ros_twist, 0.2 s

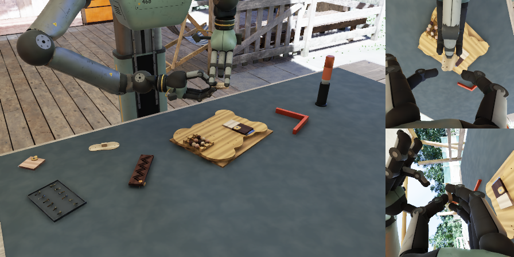R 467 12 202, 62 78 -1, -2 0 -100, 2, tips 0 -10 144, 23 1 144, 0 9 147, -23 3 145. L 486 38 245, -1 -1 -100, -77 64 0, 42, tips 0 31 129, 23 -101 131, 0 -29 131, -23 -102 129. Base. Camera 1340 -570 644, -75 44 -50, 51 86 0

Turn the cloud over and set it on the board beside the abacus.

right_twist: {linear: {x: 0.000, y: 0.000, z: 0.000}, angular: {x: 0.00, y: 0.00, z: 0.00}}
right_gripper: {position: 0.000}
right_thumb: {thumb_x: 0.000, thumb_y: 0.000, thumb_z: 0.000}
right_index: {index_x: 0.000, index_y: -0.008, index_z: 0.001}
right_middle: {middle_x: 0.000, middle_y: 0.000, middle_z: 0.000}
right_ring: {ring_x: 0.000, ring_y: 0.000, ring_z: 0.000}
left_twist: {linear: {x: 0.000, y: 0.000, z: 0.000}, angular: {x: 0.00, y: 0.00, z: 0.00}}
left_gripper: {position: 0.042}
left_thumb: {thumb_x: 0.000, thumb_y: 0.000, thumb_z: 0.000}
left_index: {index_x: 0.000, index_y: 0.000, index_z: 0.000}
left_middle: {middle_x: 0.000, middle_y: 0.000, middle_z: 0.000}
left_ring: {ring_x: 0.000, ring_y: 0.000, ring_z: 0.000}
cmd_vel: {linear: {x: 0.000, y: 0.000}, angular: {z: 0.00}}
